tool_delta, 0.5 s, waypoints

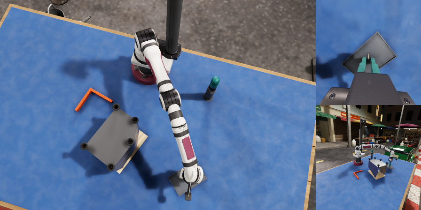R 119 1292 68, 0 100 0, 96 0 -27, 14. Camera 1307, -1 95 30, 100 1 0

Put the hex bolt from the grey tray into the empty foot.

R500500500500500500496
